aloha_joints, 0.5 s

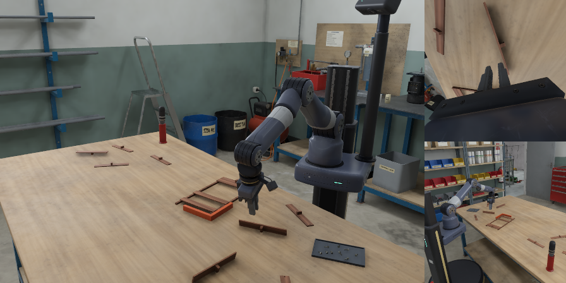R joints 9 65 45 -3 86 -100, 613 -99 71, -29 -1 -96, 96 2 -29, 16. Torso joints 455. Base. Camera 1669 334 660, -83 -47 -30, -49 87 0
[0.157, 1.137, 0.788, -0.053, 1.497, -1.741, 0.14, 0.455, 0.000, 0.000, 0.000]

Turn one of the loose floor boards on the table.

[0.141, 1.184, 0.755, -0.064, 1.473, -1.793, 0.14, 0.455, 0.000, 0.000, 0.000]
